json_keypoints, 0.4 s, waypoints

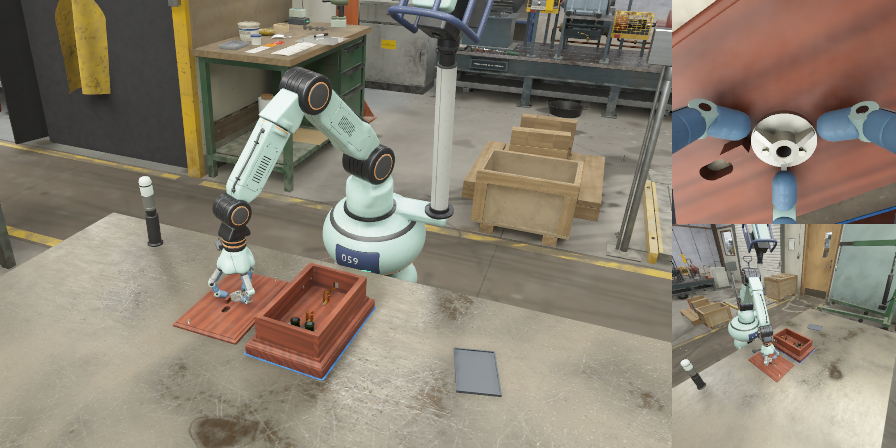R 429 -182 14, -1 0 -100, -51 86 0, 49, tips 0 -33 134, 28 16 133, -28 17 134. Base. Camera 1558 566 907, -82 -34 -45, -39 92 2
{"arm": {"points": [430.1, -182.0, 133.9, 447.1, -211.8, 13.8, 411.7, -152.0, 14.1], "thumb": [0.0, -33.0, 134.0], "index": [28.0, 16.3, 133.4], "middle": [-28.3, 16.7, 133.8]}, "base": [0.0, 0.0, 0.000]}

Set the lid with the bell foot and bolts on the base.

{"arm": {"points": [430.4, -182.6, 130.5, 446.7, -213.0, 10.3, 411.3, -152.1, 10.8], "thumb": [0.0, -33.0, 133.9], "index": [28.2, 16.5, 133.5], "middle": [-29.1, 16.4, 134.3]}}
